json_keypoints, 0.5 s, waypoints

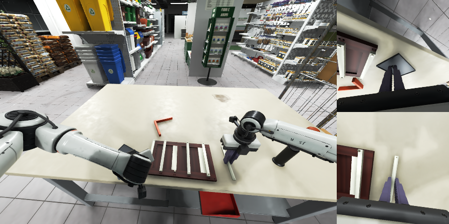R 461 -262 13, 0 0 -100, 0 -100 0, 12. L 431 195 28, 52 37 -77, -58 81 0, 6. Base. Head 4 38. Camera 156 6 535, 79 6 -61, 7 -100 0
{"right": {"points": [461.3, -262.1, 133.1, 461.4, -246.4, 13.0, 461.4, -278.0, 13.1]}, "left": {"points": [368.4, 150.6, 119.8, 423.2, 205.9, 27.6, 438.4, 184.6, 27.5]}, "base": [0.0, 0.0, 0.000], "head": [0.071, 0.662]}

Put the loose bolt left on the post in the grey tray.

{"right": {"points": [461.0, -262.8, 131.2, 461.3, -252.1, 11.2, 461.2, -272.5, 11.1]}, "left": {"points": [368.5, 150.7, 111.9, 425.0, 203.5, 19.6, 436.7, 186.9, 19.5]}, "base": [0.0, -0.1, 0.000], "head": [0.069, 0.662]}
